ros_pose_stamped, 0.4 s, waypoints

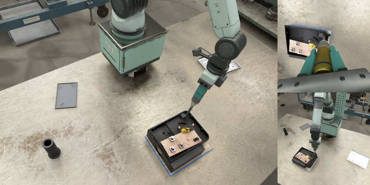R 436 14 222, -2 -10 -99, -26 96 -10, 34. Camera 662 -489 829, -46 40 -80, 57 82 8
pose: {position: {x: 0.4364, y: 0.0137, z: 0.2218}, orientation: {x: 0.130, y: -0.990, z: 0.050, w: 0.016}}
gripper: {position: 0.0335}

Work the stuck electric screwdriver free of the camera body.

pose: {position: {x: 0.4295, y: 0.0199, z: 0.2227}, orientation: {x: 0.132, y: -0.989, z: 0.063, w: -0.004}}
gripper: {position: 0.0000}
